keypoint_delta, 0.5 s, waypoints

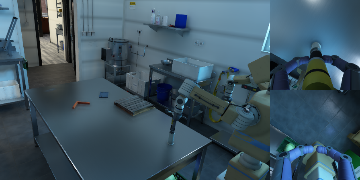R 893 803 1667, 0 100 1, 96 0 -28, 5, tips 0 -12 130, 0 10 130. L 324 769 1223, -12 99 2, 31 1 95, 27, tips 0 24 131, 0 -20 130. Base. Camera 894, 3 37 93, 100 -7 0

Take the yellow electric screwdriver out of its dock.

R500500500496500501504500499t500500500i500500500 L500500500506500519494500481t500509500i500489500 B500500500
